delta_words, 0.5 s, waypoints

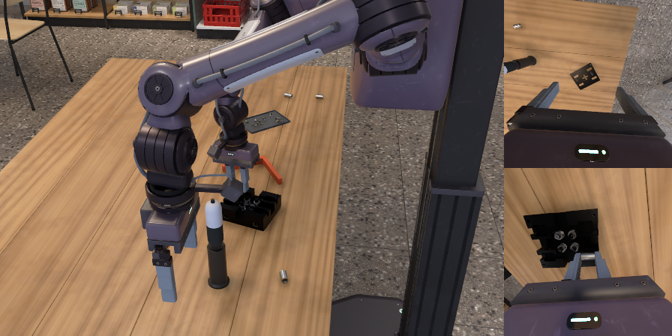R -55 839 1244, 6 100 -2, -90 6 43, 25. L -124 595 667, 0 100 0, -17 0 -99, 110. Base. Camera 896, -1 53 85, 100 3 0

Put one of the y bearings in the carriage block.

R right 2 down 6 near 1 tipaway 1 tipleft 3 close 25 L left 1 tipaway 0 B500500500
